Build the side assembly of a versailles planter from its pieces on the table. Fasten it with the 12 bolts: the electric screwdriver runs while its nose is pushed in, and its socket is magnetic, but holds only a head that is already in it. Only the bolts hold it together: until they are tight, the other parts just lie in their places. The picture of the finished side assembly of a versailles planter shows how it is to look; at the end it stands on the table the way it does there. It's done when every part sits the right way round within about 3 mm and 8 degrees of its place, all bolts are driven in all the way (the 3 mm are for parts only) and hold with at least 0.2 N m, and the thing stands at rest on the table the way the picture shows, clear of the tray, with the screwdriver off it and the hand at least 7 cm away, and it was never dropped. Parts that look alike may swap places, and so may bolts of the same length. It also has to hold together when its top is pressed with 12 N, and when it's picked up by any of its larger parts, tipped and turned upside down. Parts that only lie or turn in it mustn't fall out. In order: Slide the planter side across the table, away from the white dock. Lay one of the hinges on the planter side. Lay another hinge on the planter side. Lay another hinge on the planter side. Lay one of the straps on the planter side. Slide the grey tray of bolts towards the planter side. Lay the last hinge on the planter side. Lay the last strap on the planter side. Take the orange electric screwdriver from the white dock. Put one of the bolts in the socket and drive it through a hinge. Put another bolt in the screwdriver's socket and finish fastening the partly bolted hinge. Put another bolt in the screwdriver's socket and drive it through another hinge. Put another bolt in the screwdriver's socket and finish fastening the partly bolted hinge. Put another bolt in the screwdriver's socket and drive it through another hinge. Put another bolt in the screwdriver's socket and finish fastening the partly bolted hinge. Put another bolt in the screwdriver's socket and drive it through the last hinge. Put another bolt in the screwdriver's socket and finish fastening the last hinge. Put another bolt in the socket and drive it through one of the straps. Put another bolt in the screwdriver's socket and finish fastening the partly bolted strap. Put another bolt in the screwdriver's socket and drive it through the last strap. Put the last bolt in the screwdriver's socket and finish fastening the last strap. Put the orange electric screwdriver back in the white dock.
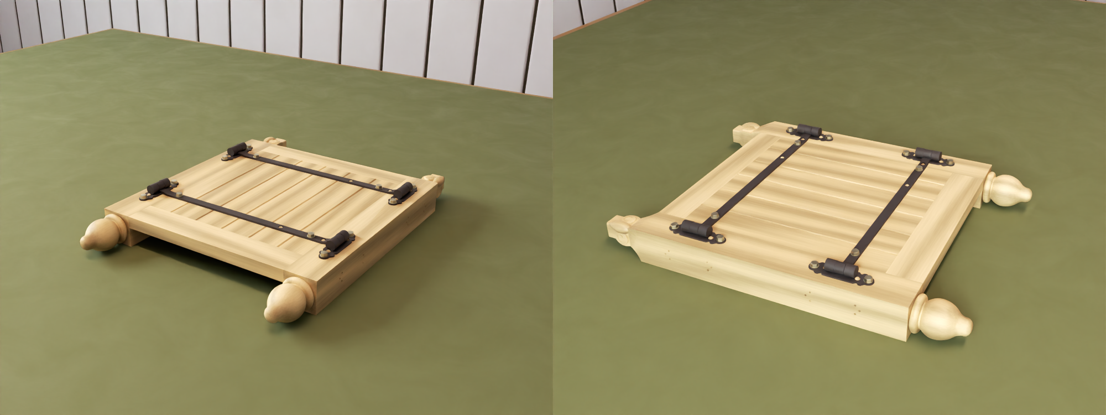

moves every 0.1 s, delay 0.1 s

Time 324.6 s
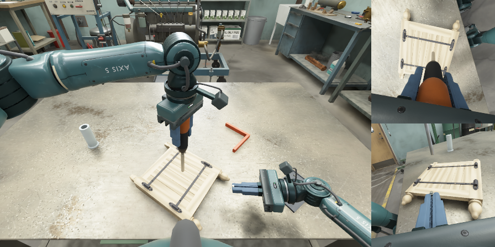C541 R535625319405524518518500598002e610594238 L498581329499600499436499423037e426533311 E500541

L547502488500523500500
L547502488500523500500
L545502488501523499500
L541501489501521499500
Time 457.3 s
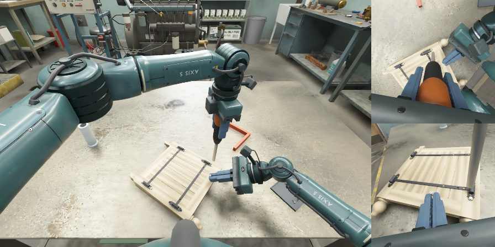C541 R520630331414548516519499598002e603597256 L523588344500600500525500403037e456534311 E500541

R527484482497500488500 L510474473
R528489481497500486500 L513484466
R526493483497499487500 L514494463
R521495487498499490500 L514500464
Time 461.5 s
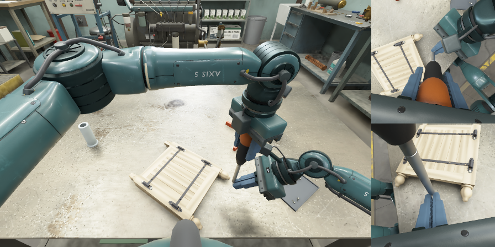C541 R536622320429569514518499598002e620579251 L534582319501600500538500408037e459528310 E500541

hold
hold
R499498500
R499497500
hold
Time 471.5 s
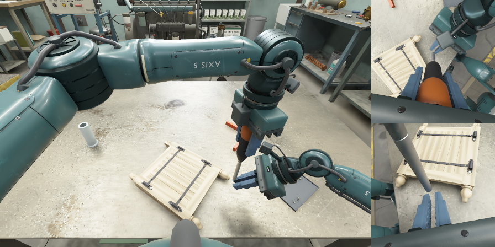C541 R536621320429569514518499598009e620579251 L533578319501600499525499403037e459527310 E500541

hold
hold
hold
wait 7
R500499500
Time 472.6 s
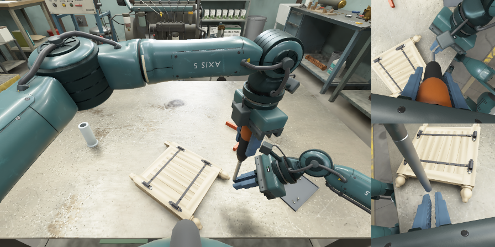C541 R536621320429569514518499598009e620579251 L533578319501600499525499403037e459527310 E500541

R504494499 L496499505
R510489498500499499500 L492499513
R518485497502497497500 L485499523
R525484497506493495500 L480499530
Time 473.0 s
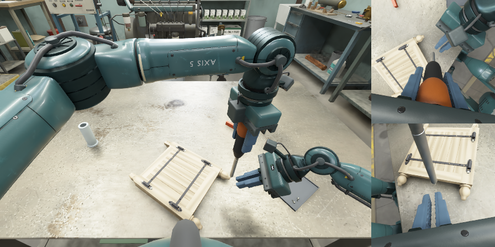C541 R539618319430570513517499599009e621577250 L531578323501600499525499403037e457527310 E500541

R531493498512484489500 L476499537
R534505498519475482500 L475500539501500500500
R537514499522467478500 L476504538
R539518499522462476500 L478509534
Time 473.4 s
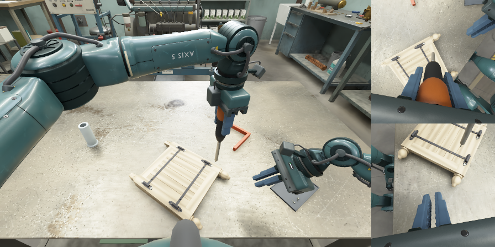C541 R552616318442580511487477597009e626569248 L521578338501600500525499403037e451528311 E500541

R541519500520458476500 L482516527
R541519499517456476500 L486521521
R541517499513455477500 L491525514
R541517500510454477500 L494527510
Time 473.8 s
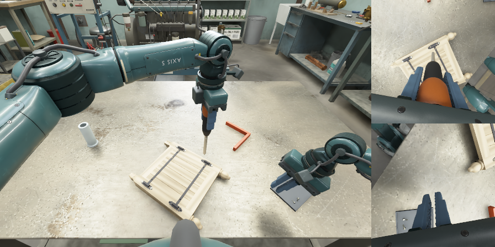C541 R569624318467594507426470560009e627566249 L514586349501600500525500403037e448532312 E500541

R539517500506454479500 L495524507
R535517499503457481500 L497517505
R526520499501468485500 L499508502
R517523499500480491500 L500502500
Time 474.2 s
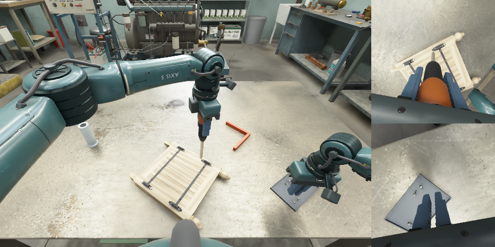C541 R584631317494600502400494501009e626565252 L512595352501600500525500403037e448537312 E500541

R508522500500490496500
R503518500500496498500
R500511500
hold
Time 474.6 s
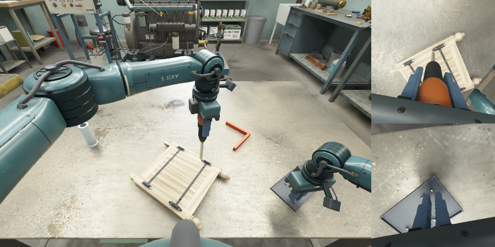C541 R587640317500600501401500487009e625568253 L512596352501600500525500403037e448538313 E500541

hold
hold
hold
hold
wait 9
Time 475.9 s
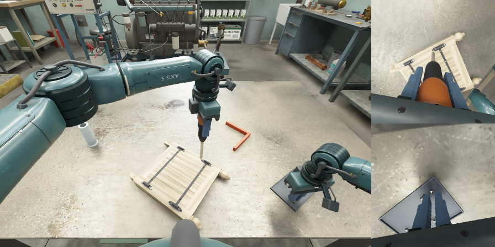C541 R587640317500600501401500487009e625569253 L512596352501600500525500403037e448538313 E500541

hold
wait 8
R500501500500501500500 L501500500
R500504500500503500500 L503502501
R500505501500505500500 L504505502
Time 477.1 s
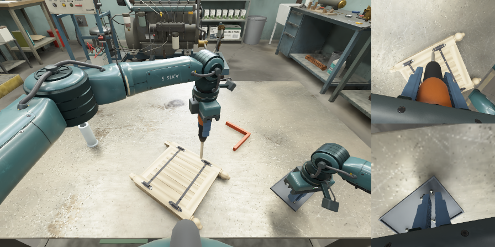C541 R587641317500600502401500489009e625569253 L513596352501600500525500403037e448538313 E500541

R500503501 L503505501
R500502501 L502504500
R500503500 L501502500
R500504500500500500503
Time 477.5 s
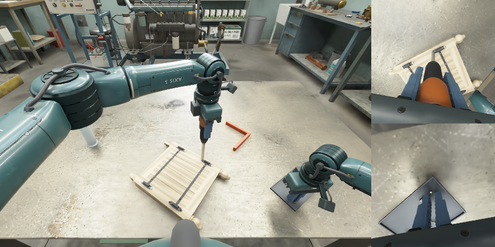C541 R587642317500600502400500492009e624570253 L514598353501600500525500403037e450539312 E500541

R500503500500500500503
R500501499500500500496 L499499500
R500501498
R501501498 L499499499
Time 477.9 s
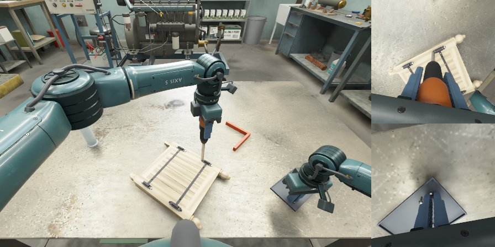C541 R587643317500600502400500492005e624570253 L514598353501600500525500403037e450539312 E500541

hold
R501501499500500500495 L501499499
L501499500
hold
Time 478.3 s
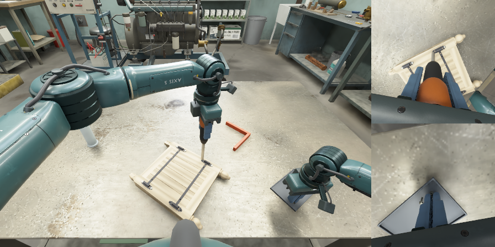C541 R587643317500600502400500492002e624570253 L514598353501600500525500403037e449539312 E500541

L500500500
hold
L500500500
hold
hold
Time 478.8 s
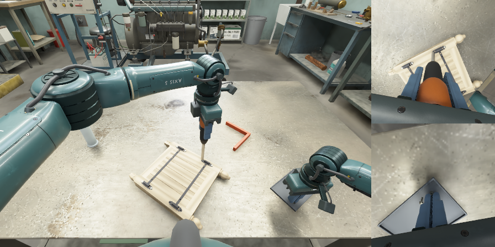C541 R587643317499600502400500492002e624570253 L514599353501600500525500403037e450539312 E500541

L500499500
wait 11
R500495499 L500501500
R500487499 L500504500
R498476501500502501500 L500506500
R495469502500504502500 L500507499
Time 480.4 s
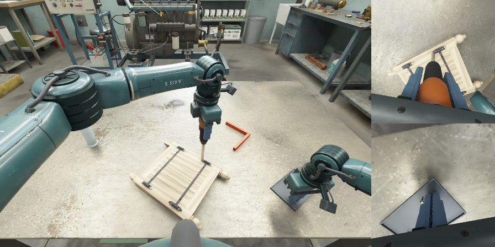C541 R587641317500600502400500492002e625569252 L514600353501600500525500403037e449540312 E500541

R486471503500513507500 L500507500
R474480505500524513500 L500506500
R463489507498534519500
R456495509496540523500
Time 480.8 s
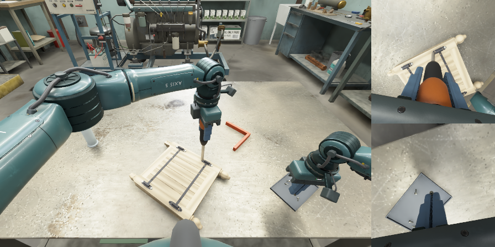C541 R581629318490599503401490512002e626566253 L514600353501600500525500403037e450540313 E500541

R452498510492542525500
R452499510488542525500
R452498509485540526500 L500505500
R452497509482539527500
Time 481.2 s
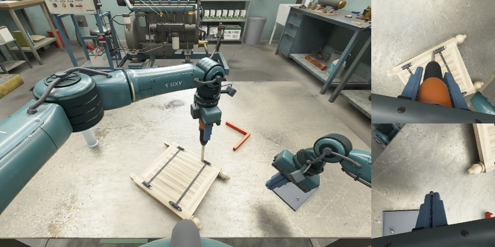C541 R562628323459591508434465567002e623572253 L514601353501600500525500403037e450540313 E500541

R453497509478536527500e483526498
R453497509475534527500
R456499508477528524500
R459502507481521520500
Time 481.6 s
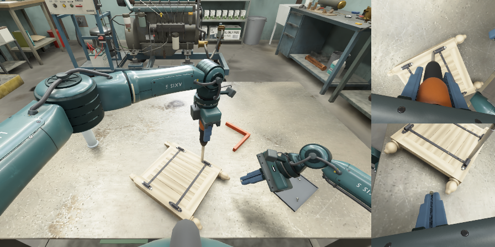C541 R543627327431572512493477597002e616584253 L514602353501600500525500403037e450541313 E500541

R461505507487513513500 L500505500
R463510506493506507500
R466512506497503503500
R470512506
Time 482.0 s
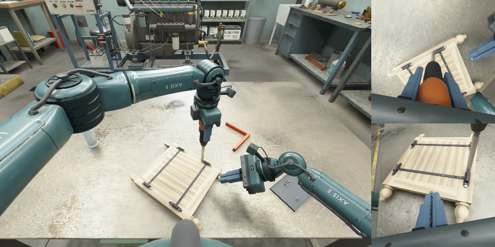C541 R526630329420559515517499598002e607593256 L514602353501600500525500403037e450541313 E500541

R479510504
R488509502 L500505500
R495508502
R498508502
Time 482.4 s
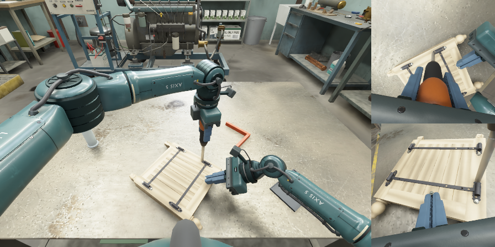C541 R516634331420558515519500598002e601597259 L514602353501600500525500403037e450541313 E500541

R500505501
hold
L500506500
hold
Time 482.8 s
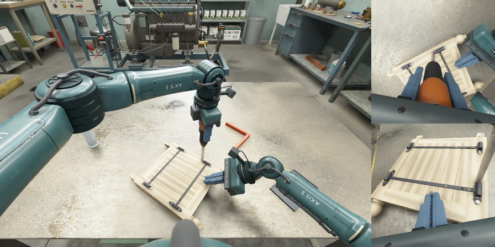C541 R516636332420557515519500598002e600598259 L514602353501600500525500403037e450541313 E500541

hold
hold
hold
hold
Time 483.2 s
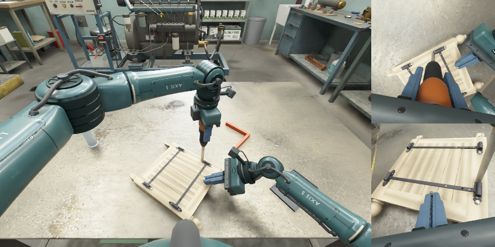C541 R516636332420557515519500598002e600598259 L514602353501600500525500403037e450541313 E500541

hold
hold
L500505500
hold
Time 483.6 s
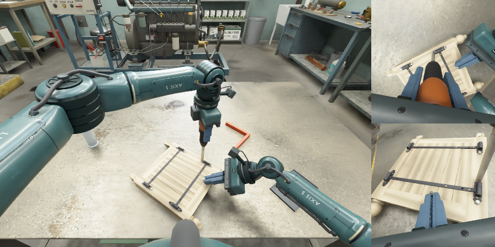C541 R516636332420557515519500598002e600598259 L514602353501600500525500403037e450541313 E500541

hold
hold
hold
hold
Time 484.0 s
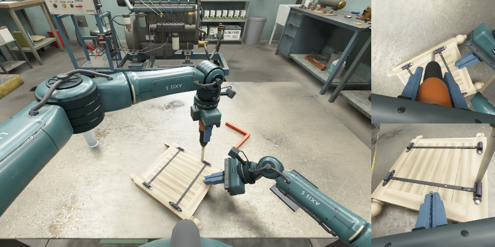C541 R516636332420557515519500598002e600598259 L514602353501600500525500403037e450541313 E500541

hold
hold
hold
hold
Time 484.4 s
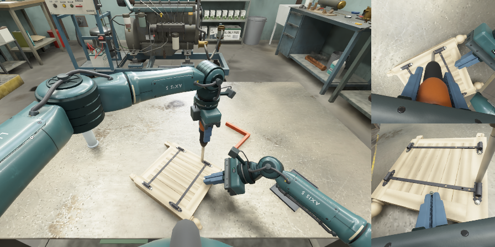C541 R516636332420557515519500598002e600598259 L514602353501600500525500403037e450541313 E500541

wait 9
L500502500
L500498500
L500495500
L500493500
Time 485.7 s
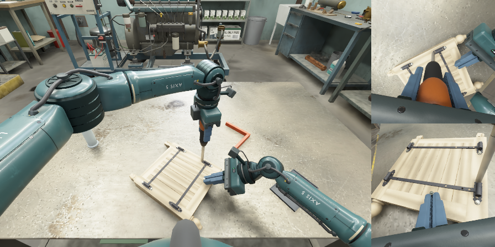C541 R516636332420557515519500598002e600598259 L514601353501600500525500403037e450541313 E500541

L500487500
L500482500
R505499497 L502482498
R510493495500500500500 L503481495
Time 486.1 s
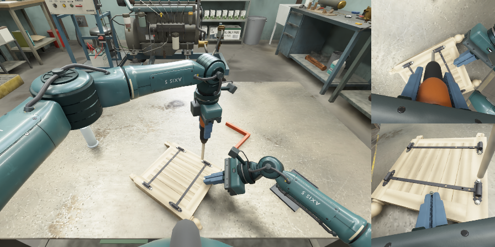C541 R516636331420557515519500598002e600598259 L514597353501600500525500403037e450539313 E500541

R518483490501500506500 L507475489
R525478485502499512500 L510468483
R531479482503499517500 L514468474
R533482481504500521500 L518475467
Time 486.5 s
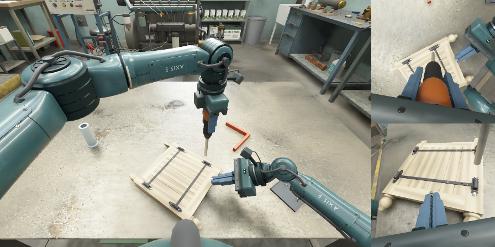C541 R523630327415551516518500598002e606595252 L516587348501600500525500403037e450533312 E500541

R529487485504500519500 L522487461
R521491489503500514500 L524496458
R510495494501500508500 L524502459
L522502463
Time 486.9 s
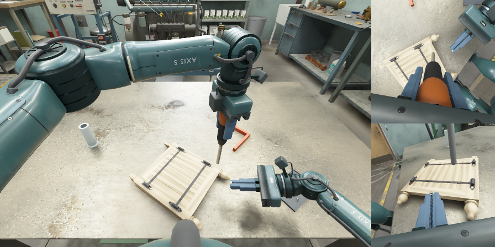C541 R534624321406527518518499598002e609595240 L525580333501600500525500403037e452529311 E500541

R500500500 L517501471
L512501480
L506500490
hold
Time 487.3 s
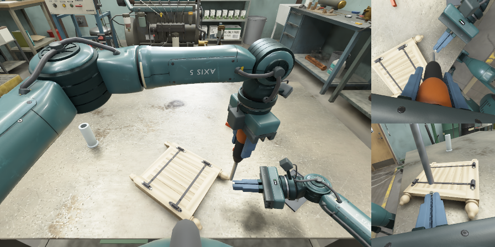C541 R535623320405525518519500598002e609595239 L532581320501600500525500403037e457529310 E500541

hold
hold
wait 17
L500500500500498500500
R499499499 L501502500500494500500
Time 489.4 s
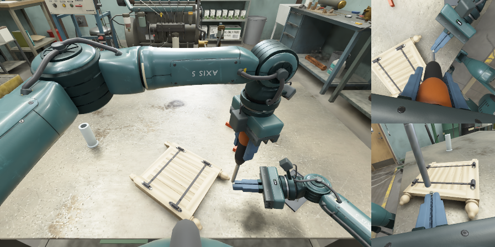C541 R535623320405525518519500598002e609595239 L533581319501600500525500403037e458529310 E500541

R498498499 L502503500500492500500
L502502500500491500500
R499499500 L501501500500492500500
hold
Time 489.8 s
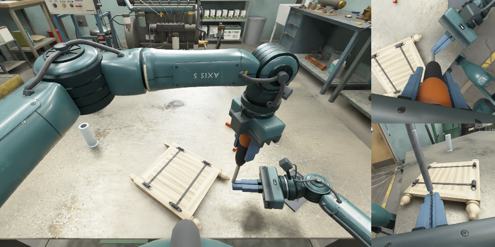C541 R535623320405525518518500598002e609595239 L534583319501600500535500406037e459529310 E500541

R500499500
hold
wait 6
R500499500
R500497499
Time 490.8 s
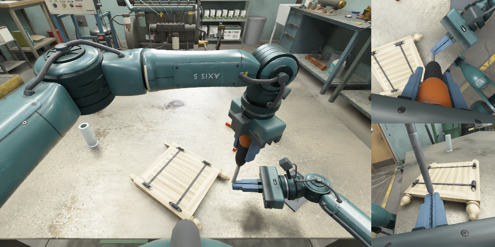C541 R534623320405525518519500598002e609595239 L534583319501600500538500408037e459529310 E500541

R500496499
hold
L500500500500510500500
L500500500500525500500
